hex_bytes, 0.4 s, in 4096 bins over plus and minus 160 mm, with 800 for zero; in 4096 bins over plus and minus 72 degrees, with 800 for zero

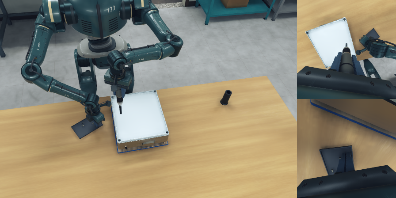R -237 1201 757, -1 100 0, 71 0 -71, 2. L -96 907 738, 0 100 -1, -95 0 31, 30. Base. Camera 1978, 3 79 62, 100 -4 0

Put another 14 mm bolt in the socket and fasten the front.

80981D6707BD86394FFFC800800800800800800FFF800800800
